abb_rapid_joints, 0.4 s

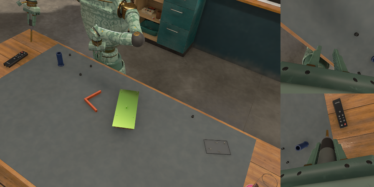R joints 142 66 -124 121 119 -90 79, 471 -316 1046, 30 0 -95, -1 -100 0, 33. L joints 95 47 -98 133 111 -101 149, 357 164 898, 1 1 -100, 50 -87 0, 32. Torso joints 287. Base. Camera 1408 1016 1930, -64 -29 -71, -50 86 9
T_ROB_R: MoveAbsJ [142.1,65.9,-124.4,121.2,119.3,-89.9,78.6], vmax, fine, tool0;
T_ROB_R: g_MoveTo 33.0;
T_ROB_L: MoveAbsJ [94.6,46.7,-98.2,133.4,110.6,-101.3,149.0], vmax, fine, tool0;
T_ROB_L: g_MoveTo 32.0;
Set_torso [287.2];
Set_base [0.0,0.0,0.0];

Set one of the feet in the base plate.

T_ROB_R: MoveAbsJ [142.3,65.9,-124.4,121.3,119.4,-90.1,78.8], vmax, fine, tool0;
T_ROB_R: g_MoveTo 23.4;
T_ROB_L: MoveAbsJ [94.6,46.8,-98.2,133.5,110.5,-101.3,149.0], vmax, fine, tool0;
Set_base [-7.2,-52.1,0.1];
